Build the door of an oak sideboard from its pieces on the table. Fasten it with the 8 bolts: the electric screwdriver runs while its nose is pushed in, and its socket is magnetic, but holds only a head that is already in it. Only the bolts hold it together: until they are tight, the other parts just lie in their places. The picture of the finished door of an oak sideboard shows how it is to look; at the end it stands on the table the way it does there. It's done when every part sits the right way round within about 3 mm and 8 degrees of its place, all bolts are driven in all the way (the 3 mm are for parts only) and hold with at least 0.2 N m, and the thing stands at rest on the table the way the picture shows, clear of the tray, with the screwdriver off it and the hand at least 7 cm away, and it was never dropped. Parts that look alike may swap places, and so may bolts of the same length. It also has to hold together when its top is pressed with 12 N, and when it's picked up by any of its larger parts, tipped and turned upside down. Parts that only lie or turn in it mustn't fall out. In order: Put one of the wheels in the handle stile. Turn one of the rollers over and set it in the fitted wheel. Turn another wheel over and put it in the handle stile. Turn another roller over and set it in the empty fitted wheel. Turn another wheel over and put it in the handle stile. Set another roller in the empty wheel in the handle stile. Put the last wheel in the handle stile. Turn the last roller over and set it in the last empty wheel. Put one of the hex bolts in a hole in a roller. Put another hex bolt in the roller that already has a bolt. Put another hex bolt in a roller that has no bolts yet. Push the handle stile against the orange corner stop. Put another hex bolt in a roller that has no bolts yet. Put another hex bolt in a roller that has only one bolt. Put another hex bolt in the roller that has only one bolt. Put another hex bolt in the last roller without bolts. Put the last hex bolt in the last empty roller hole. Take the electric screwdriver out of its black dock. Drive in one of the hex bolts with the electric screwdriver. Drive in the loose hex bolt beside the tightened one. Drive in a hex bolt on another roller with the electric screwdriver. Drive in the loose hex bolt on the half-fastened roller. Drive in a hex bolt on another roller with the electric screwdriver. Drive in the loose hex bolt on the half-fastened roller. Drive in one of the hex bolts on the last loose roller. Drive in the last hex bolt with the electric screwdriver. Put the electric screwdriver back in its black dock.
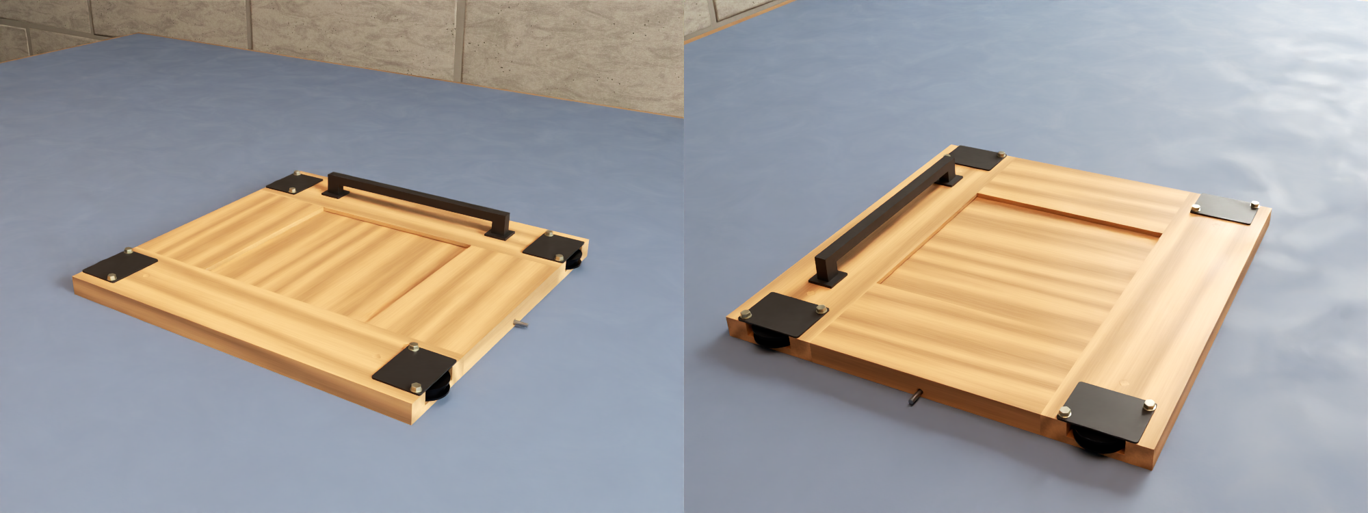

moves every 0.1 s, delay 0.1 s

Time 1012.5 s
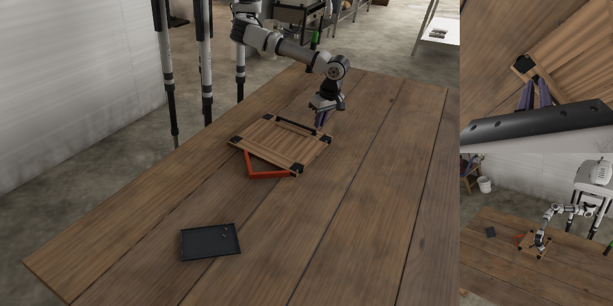C537 R583651492494599510417500444011e514580539

R495500498499462499500
R495500498499461499500
R495501498499461499500
R495501497499462499500
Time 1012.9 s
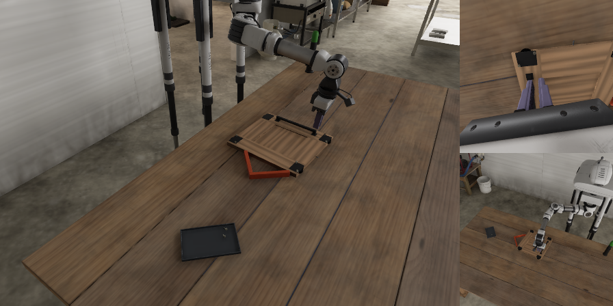C537 R581651491492600504459500409011e512580539

R495501498500462499500
R495501498500461499500
R495501498500461498500
R496500498500462498500
